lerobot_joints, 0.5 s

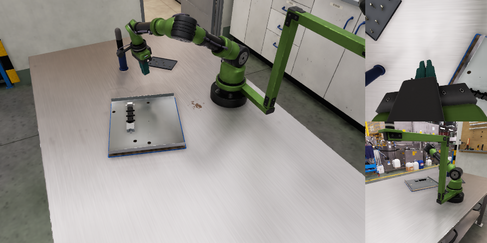R joints -16 55 -75 105 25 81 72, 306 -253 80, -15 -6 -99, -18 98 -3, 6. Camera 634 802 752, -33 -66 -67, -90 44 0
{"j1.pos": -15.8, "j2.pos": 55.0, "j3.pos": -75.3, "j4.pos": 104.5, "j5.pos": 24.6, "j6.pos": 81.3, "j7.pos": 71.9, "grip.pos": 6}

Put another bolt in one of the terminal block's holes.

{"j1.pos": -38.0, "j2.pos": 54.1, "j3.pos": -80.9, "j4.pos": 122.1, "j5.pos": 58.4, "j6.pos": 69.3, "j7.pos": 88.1, "grip.pos": 4}
